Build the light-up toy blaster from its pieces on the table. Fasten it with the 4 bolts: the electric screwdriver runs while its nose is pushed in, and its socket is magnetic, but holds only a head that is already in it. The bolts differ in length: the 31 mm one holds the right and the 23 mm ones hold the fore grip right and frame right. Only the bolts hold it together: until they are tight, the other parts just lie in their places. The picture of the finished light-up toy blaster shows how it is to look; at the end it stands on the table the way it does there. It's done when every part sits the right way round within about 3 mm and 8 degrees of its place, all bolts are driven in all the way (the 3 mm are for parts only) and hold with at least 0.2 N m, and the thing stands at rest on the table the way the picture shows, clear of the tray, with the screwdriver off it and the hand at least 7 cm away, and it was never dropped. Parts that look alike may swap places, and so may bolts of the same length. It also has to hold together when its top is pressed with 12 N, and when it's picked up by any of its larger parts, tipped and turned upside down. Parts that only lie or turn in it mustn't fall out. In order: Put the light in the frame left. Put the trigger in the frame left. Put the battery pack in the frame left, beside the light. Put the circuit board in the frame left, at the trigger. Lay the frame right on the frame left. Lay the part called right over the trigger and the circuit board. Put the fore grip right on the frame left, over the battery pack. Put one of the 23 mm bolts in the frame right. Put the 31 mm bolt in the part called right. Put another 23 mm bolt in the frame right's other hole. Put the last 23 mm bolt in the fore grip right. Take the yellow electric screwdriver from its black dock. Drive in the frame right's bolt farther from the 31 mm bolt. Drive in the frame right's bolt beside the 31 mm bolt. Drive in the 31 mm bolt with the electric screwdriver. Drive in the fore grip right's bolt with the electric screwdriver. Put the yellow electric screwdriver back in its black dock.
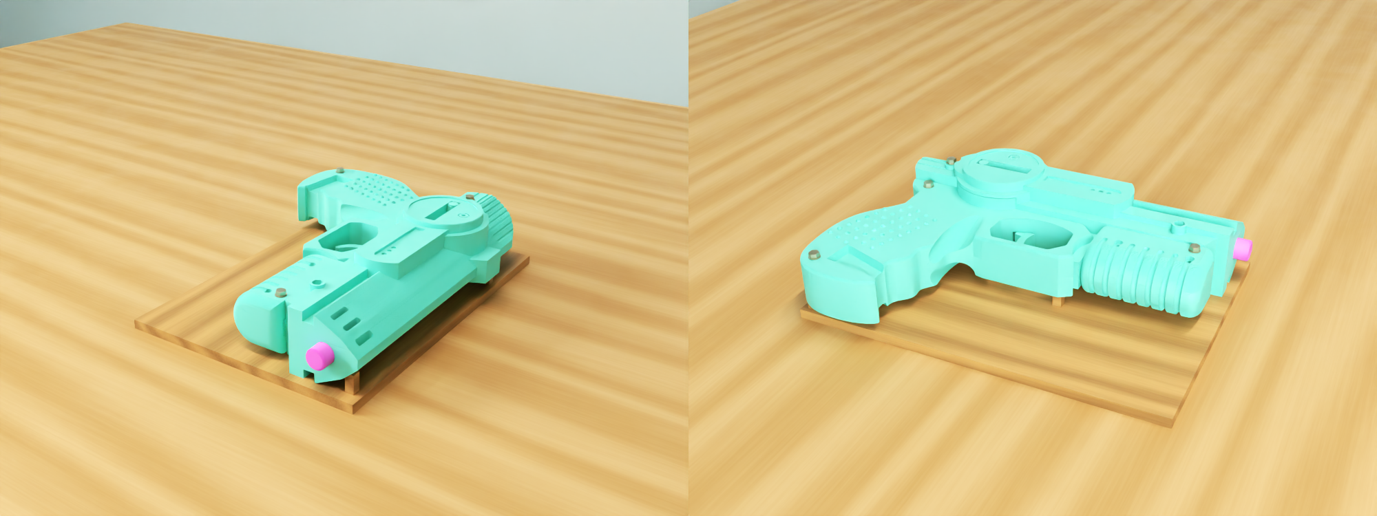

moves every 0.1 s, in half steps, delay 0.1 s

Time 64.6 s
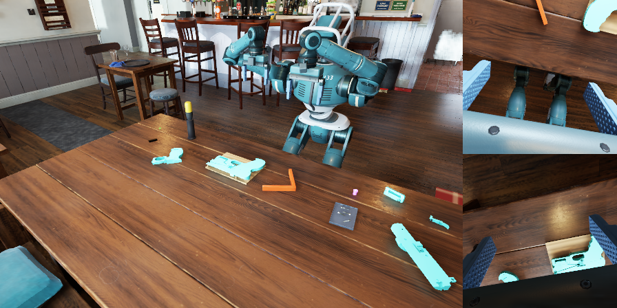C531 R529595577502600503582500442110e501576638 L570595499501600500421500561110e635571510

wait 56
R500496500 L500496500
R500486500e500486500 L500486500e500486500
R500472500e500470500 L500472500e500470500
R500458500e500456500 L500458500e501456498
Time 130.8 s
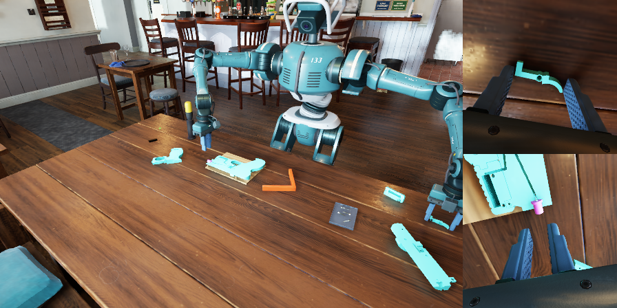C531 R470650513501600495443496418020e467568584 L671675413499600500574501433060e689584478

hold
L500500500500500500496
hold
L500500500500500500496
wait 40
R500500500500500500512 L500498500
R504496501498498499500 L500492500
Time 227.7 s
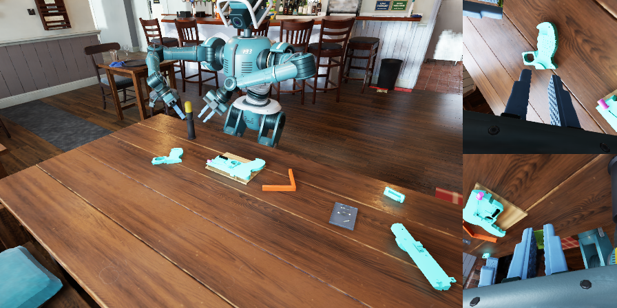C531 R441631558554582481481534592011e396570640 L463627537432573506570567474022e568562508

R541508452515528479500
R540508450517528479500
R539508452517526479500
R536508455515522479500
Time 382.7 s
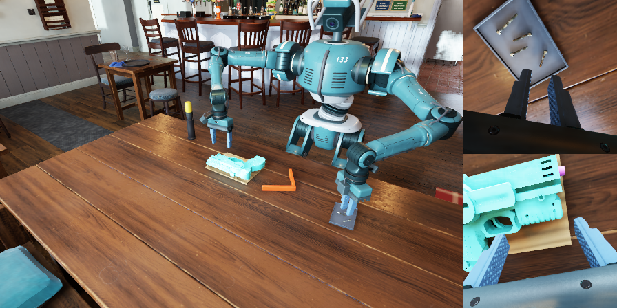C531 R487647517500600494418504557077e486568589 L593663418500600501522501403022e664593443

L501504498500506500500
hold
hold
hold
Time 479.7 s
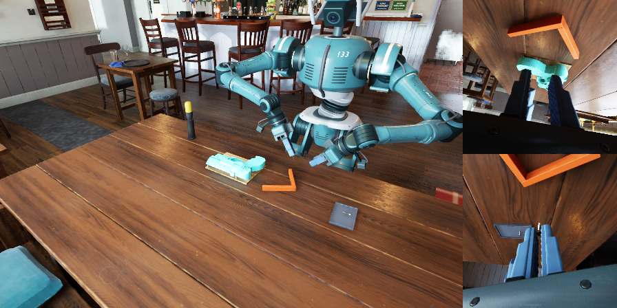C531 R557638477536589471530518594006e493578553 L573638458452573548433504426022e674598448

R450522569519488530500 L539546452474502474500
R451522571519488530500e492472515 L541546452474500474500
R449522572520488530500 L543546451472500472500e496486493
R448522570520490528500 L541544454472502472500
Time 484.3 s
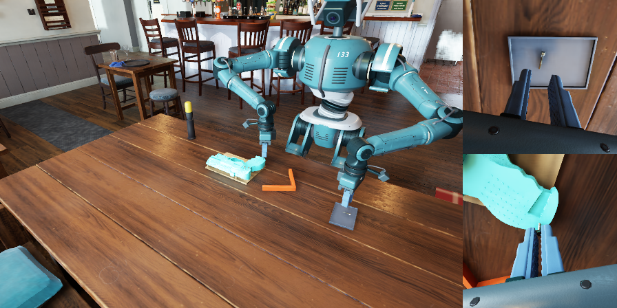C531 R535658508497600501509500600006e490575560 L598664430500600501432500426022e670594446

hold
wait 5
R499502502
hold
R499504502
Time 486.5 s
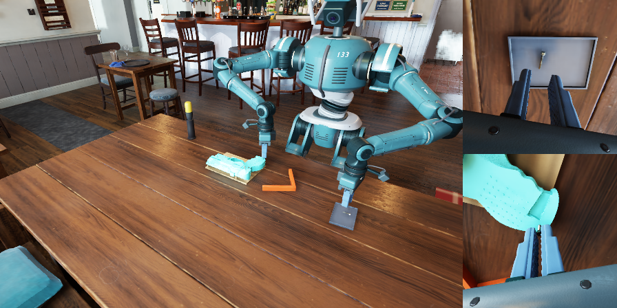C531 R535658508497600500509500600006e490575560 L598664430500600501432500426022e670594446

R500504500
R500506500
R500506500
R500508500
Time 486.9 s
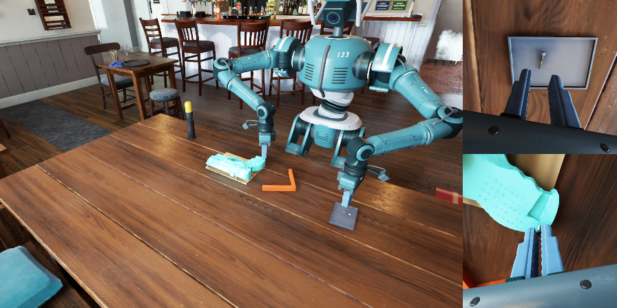C531 R535659508497600500509500600006e490575560 L598664430500600501432500426022e670594446

R500508500
R500506500
R500506500
R500506500
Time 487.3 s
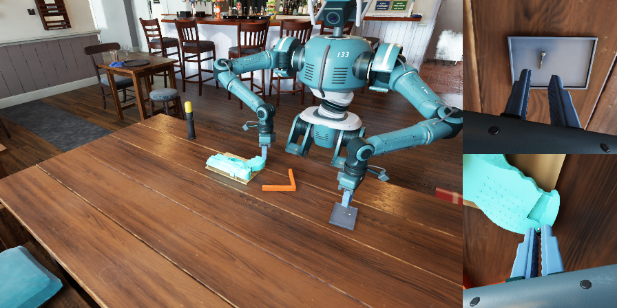C531 R535661508497600500509500600006e490576560 L598664430500600501432500426022e670594446

R500504500
R498504501
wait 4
R500504500500500500514
R500504500500500500507
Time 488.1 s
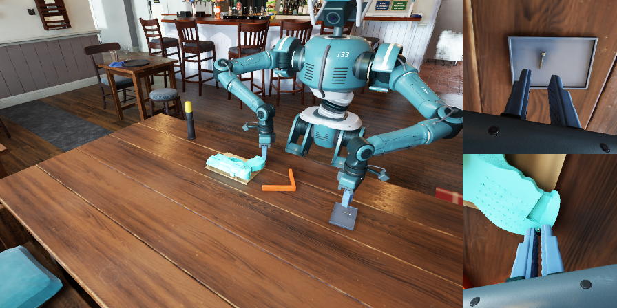C531 R535661508497600500509500600008e490577560 L598664430500600501432500426022e670594446

R500502500
R500496500
R500492500
R500478500
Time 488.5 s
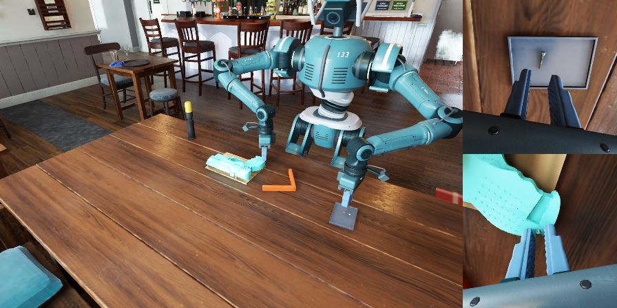C531 R535661508497600500509500600013e490577560 L598664430500600501432500426022e670594446

R500464500
R500454500
R500450500
R500458500
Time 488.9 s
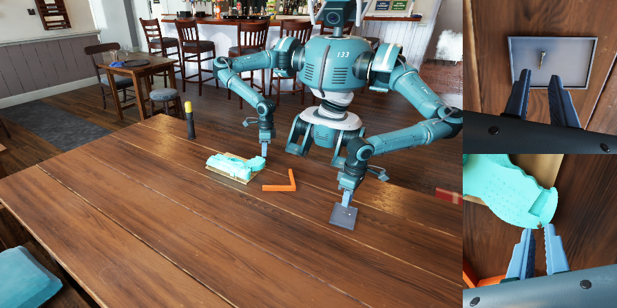C531 R535655508497600500509501600013e490574561 L597664430500600501432500426022e670594446

R500468500
R500482500
hold
hold
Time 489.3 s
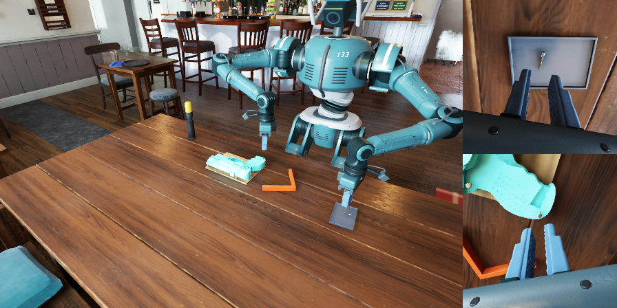C531 R535648508497600500509501600013e489570563 L598664430500600501432500426022e670594446

hold
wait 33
L500502500500500500487
L500506500
L500512500500498500500
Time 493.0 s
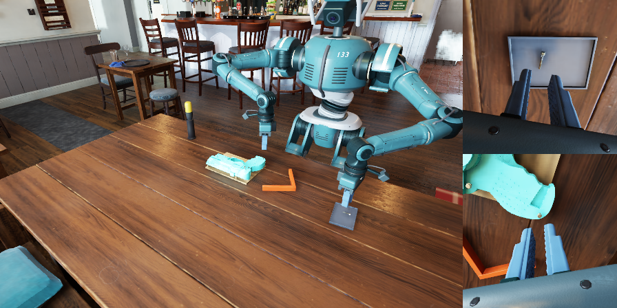C531 R535648508497600500509500600013e489570563 L597664430500600501432500426017e670594446

L500520500
L500526500500496500500
L501528502
L501526502500498500500
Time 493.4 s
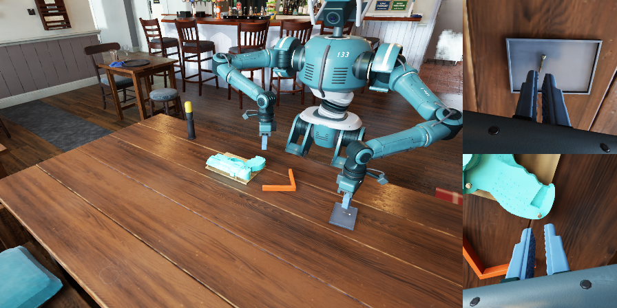C531 R535648508497600500509500600013e489570563 L597669430500600501434501425007e669596446

L500520500
L498512499
L498506501
hold
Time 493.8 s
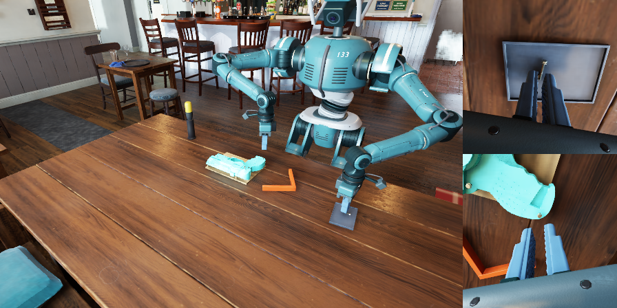C531 R535648508497600500509500600013e489570563 L597673430500600501434501425007e669597447

hold
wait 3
L502502499
L502504499
L500506500
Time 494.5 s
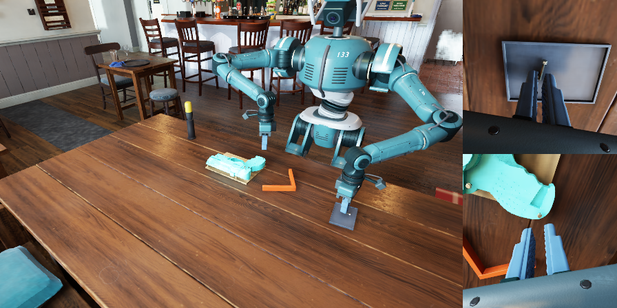C531 R535648508497600500509500600013e489570563 L597673430500600501434501425007e669598447

L498506501
L500506500
L500506500
hold
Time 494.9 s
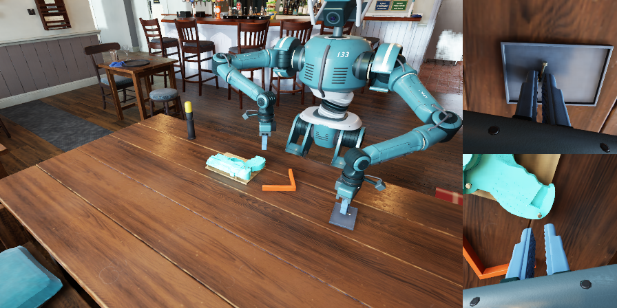C531 R535648508497600500509500600013e489570563 L597674430500600501434501425007e668598447

L500504500
L499504498
L499506498
L500500500
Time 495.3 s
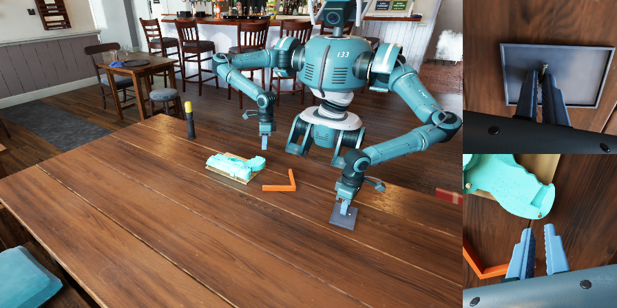C531 R535648508497600500509500600013e489570563 L597675430500600501434501425007e668598447

hold
hold
hold
hold
hold
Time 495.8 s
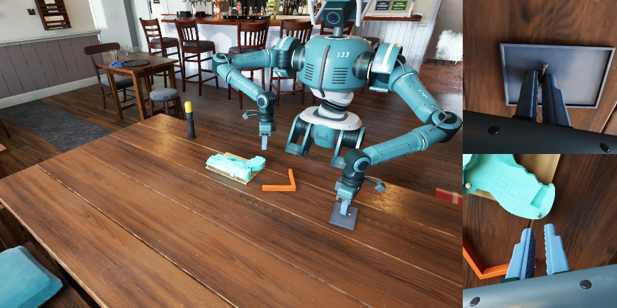C531 R535648508497600500509500600013e489570563 L597675430500600501434501425007e668598447

L500500500500500500493
L499500498
hold
hold
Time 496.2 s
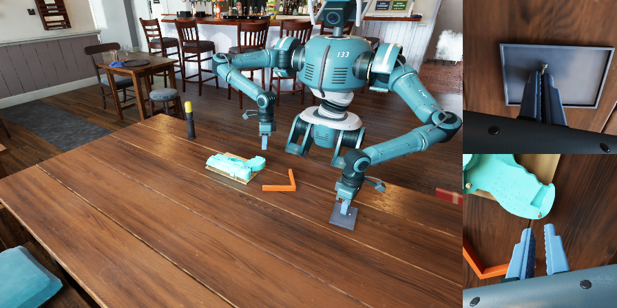C531 R535648508497600500509500600013e489570563 L597675430500600501434501425002e668598447

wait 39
R500500500500500500511
R499498498498498501500 L500494500
R501494496496496501500 L501486502
R502488493492492502500 L499474502500498500500
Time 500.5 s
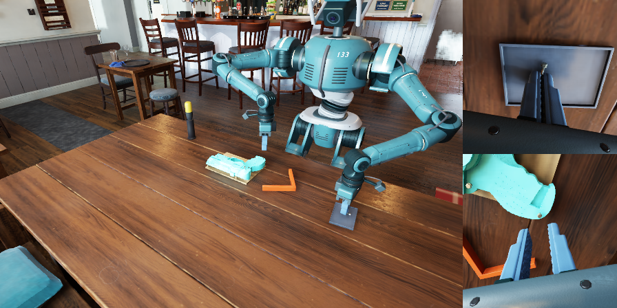C531 R535648508497600500509501600024e489570563 L597675430500600501434501425002e668598447

R503482489486486504500 L499464502502496499500
R504476484483480505500 L491458506504492499500
R507470479479476506500 L485458512506484500500
R508466477477476506500 L477468521510476499500
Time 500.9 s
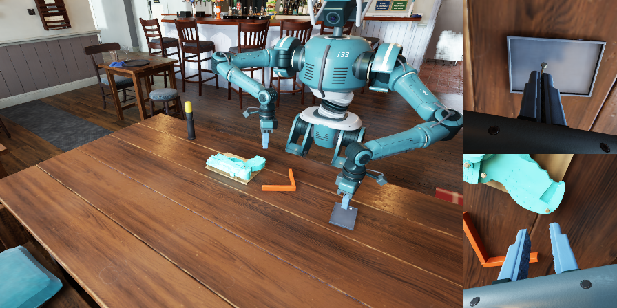C531 R536644506495599490499510600024e489569564 L597668431500600502437502423002e669596446

R508464477475476507500 L472480526512470499500
R506466478475474509500 L468486527514466496500
R507466479476474511500 L466488528514464496500
R509466479476476513500 L466488528514464496500
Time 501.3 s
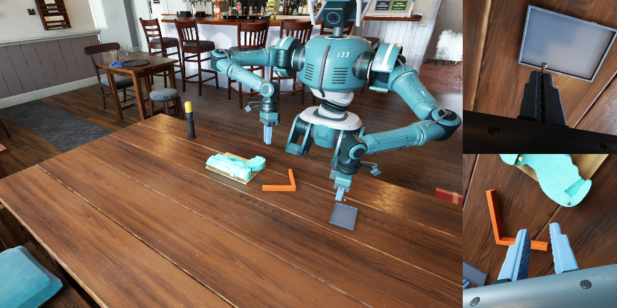C531 R537637501493596472480526594024e488566567 L591662436500600510454509412002e665596445

R509464479476476513500e498484509 L466490528514466496500
R506466478476476513500 L466490528515466494500
R506468478477478515500 L465490530514464492500
R504480476481482513500 L465488530514466492500
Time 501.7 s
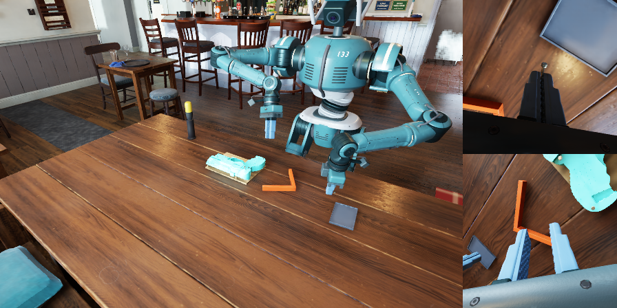C531 R539630497491589454461539583024e487564569 L584660442500598520479520404002e658597445

R503492474484484510500 L465488530514466492500
R501508473489490507500 L467490530514466490500
R501520475495494503500 L467490530514466490500
R501524479 L465488530514466490500
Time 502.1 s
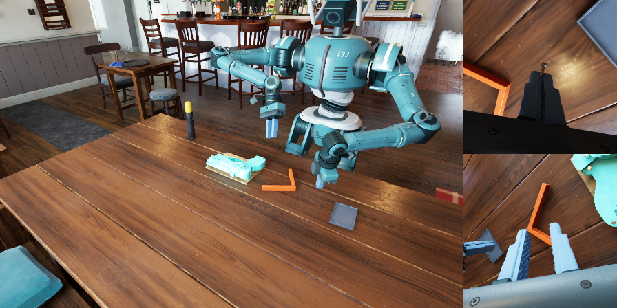C531 R539628492490582443449544573024e488565568 L576658448500595530505530405002e651599446

R498518486498500501500 L465488530513466488500
R498510492498500501500 L466488528515466486500
L466488528515466486500
L467488530515468486500
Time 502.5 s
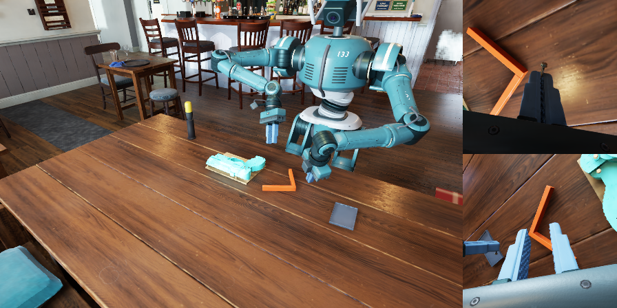C531 R539632488490581442447545572024e488568566 L569655454499592540531538413002e643600447

L467488530515468486500
L467488530514468484500
L466488528514470482500
L466488528514470482500
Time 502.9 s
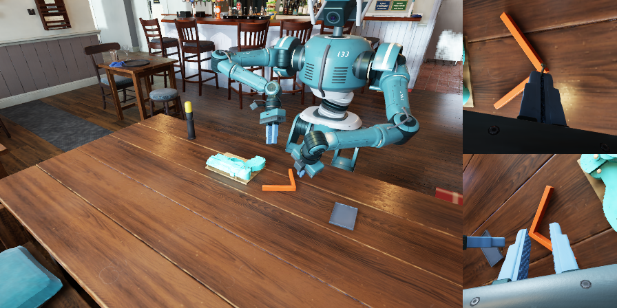C531 R539632488490581442447545572024e488568566 L562652460499587549555542428002e636601449

L466490528514470482500
L465488530513470480500
L465488530515470479500
L465486530515472479500
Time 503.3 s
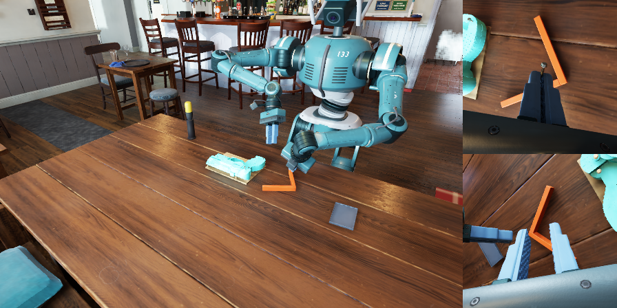C531 R539632488490581442447545572024e488568566 L555650466499582558575539446002e629601452

L466488528515472479500
L466486528515472477500
L466488528514474475500
L466488528514474475500
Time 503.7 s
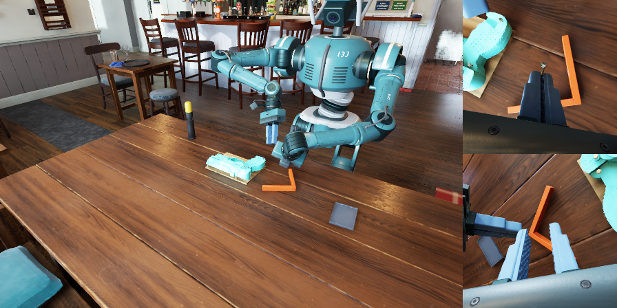C531 R539632488490581442447545572024e488568566 L548647472499575566590530468002e621601456

L467488530514474475500
L468488527513476478500
L471488524511480480500
L478492516508484483500
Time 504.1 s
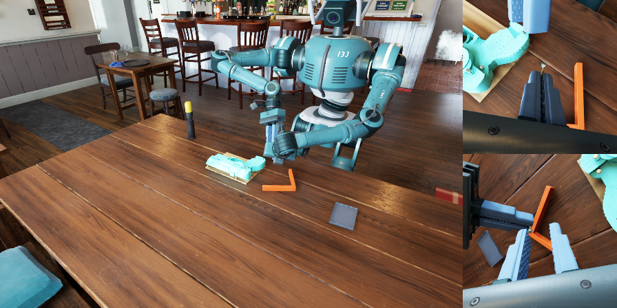C531 R539632488490581442447545572024e488568566 L541645479499568573598516487002e613599460

L485496512507490488500
L491498506
L497498503502498499500
hold
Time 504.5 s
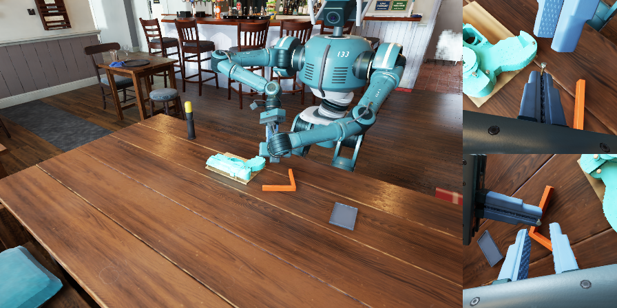C531 R539632488490581442447545572024e488568566 L537643482499564577600507496002e609598463

hold
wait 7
L500500500499500498500
hold
hold
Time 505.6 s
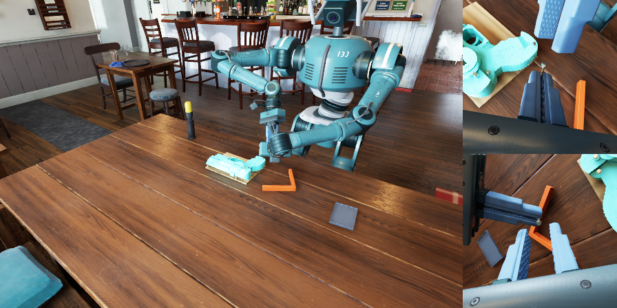C531 R539632488490581442447545572024e488568566 L537643482498564577600507496002e609598463

hold
R500502500500500500490
R499504498e501496496
R500508494
R499514488
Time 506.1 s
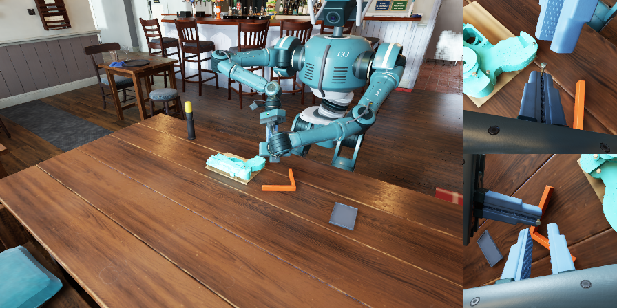C531 R539632488490581442447545572014e488567565 L537643482498564577600507496002e609598463

R500522485498498499500
R498520486
R499516488
R500510492
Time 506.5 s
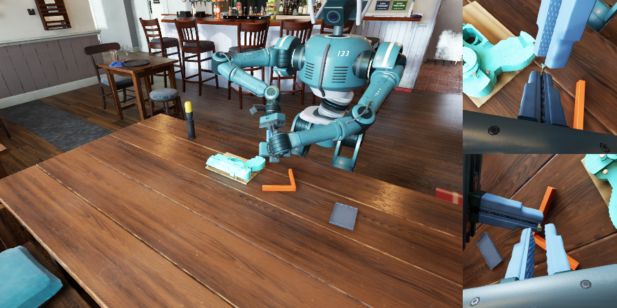C531 R539636486491580441447546571014e489570564 L537643482498564577600507496002e609598463

R499506496
hold
hold
R500500500500500500486
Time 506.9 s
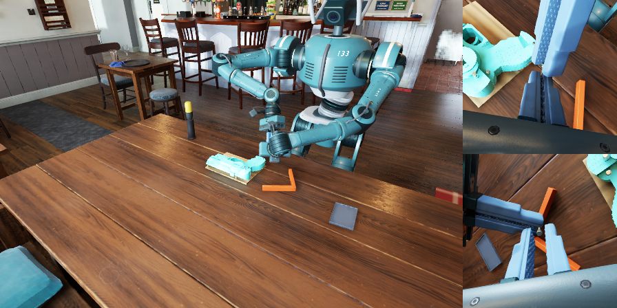C531 R538637484491580441447546571014e489571563 L537643482498564577600507496002e609598463

hold
hold
hold
hold
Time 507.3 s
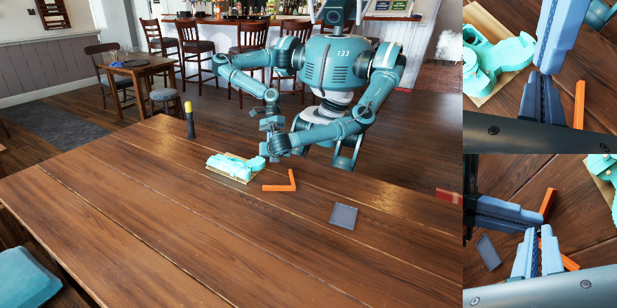C531 R538637484491580441447546571006e489571563 L537643482498564577600507496002e609598463

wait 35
L500500500500500500515
L500500500500500500510
hold
hold
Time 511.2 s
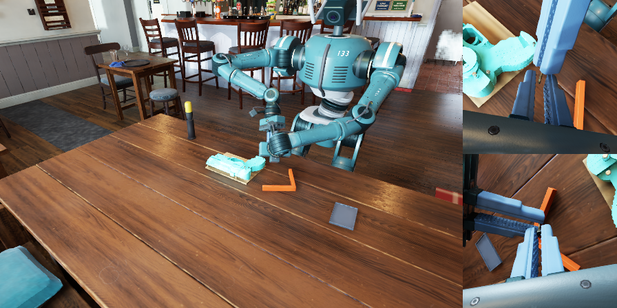C531 R538637484491580441447546571006e489571563 L537643482498564577600507496012e609598463

L501498498
L500494492
L500486484
R496500501 L499478473
R489502507504498501500 L501472465
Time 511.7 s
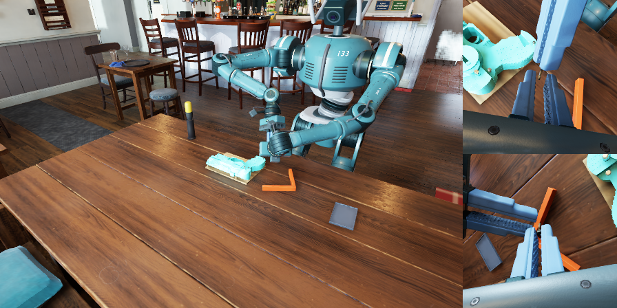C531 R538637484491580441447546571006e489571563 L537641479499564577600507496012e608597463

R475504515509496502500 L503468464
R457506526513492503500 L502470468
R440510537520490505500e489470544 L500480477
R425514545524486506500 L499488488e492488502
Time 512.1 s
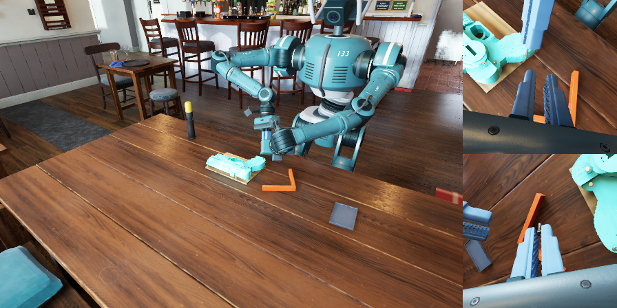C531 R532638488492584447443540572006e488569568 L538635472498564577600507497012e606591462

R418516549526484505500e493468550
R415516552528484505500 Le503506497
R411512553528482505500e497478542
R412518557530482502500 Le503508497
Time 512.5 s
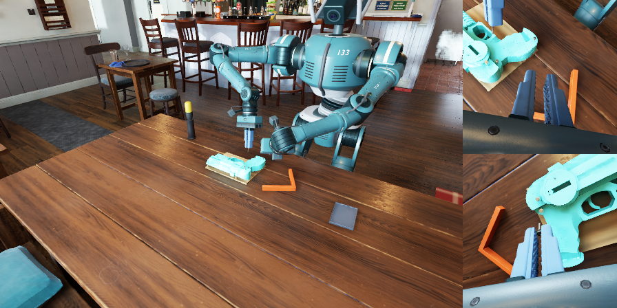C531 R514641499494593463434524571006e486563578 L538635471498564577600507496012e605589463

R413514555530482502500e500488529
R416518556530480502500
R414512550527480501500
R422520550525482500500
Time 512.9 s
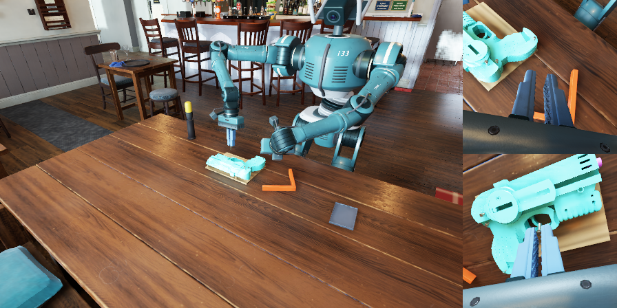C531 R496644510496598483424509565006e486561585 L538634471498564577600507496012e605589462

R432526541521486501500
R450530530517490502500
R470532519511492501500
R484528510506496500500
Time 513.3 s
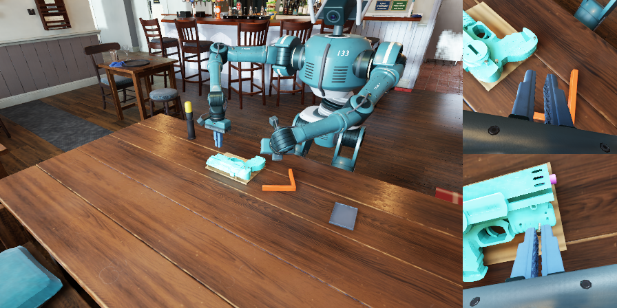C531 R483650518498600497419500558006e486563586 L538635471498564577600507496012e605589463

R493520504
R498512501
R499506498
hold
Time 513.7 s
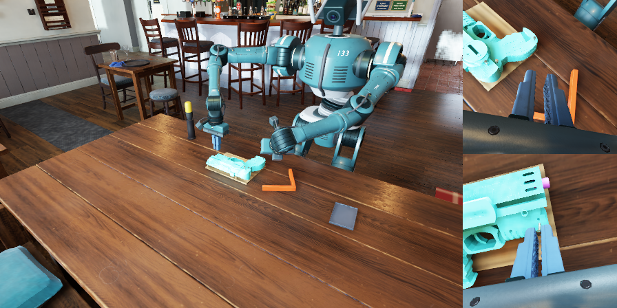C531 R482653519498600498418499557006e486565584 L538635471498564577600507496012e605589463

hold
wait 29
R500502500498500501500
Re500494500
R500506500498500501500
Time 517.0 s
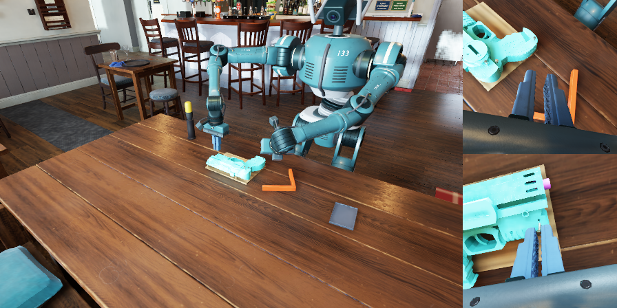C531 R482654518498600497418499557006e486565584 L538634471498564577600507496012e605589463

R499508498496500501500
R500512500
R500508500
R500508500
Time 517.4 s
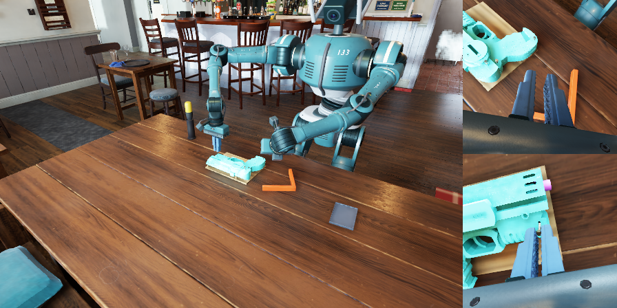C531 R482656518497600496418500557006e486565584 L538635471498564577600507496012e604589463

R500506500
R500506500
R500506500
R500508500
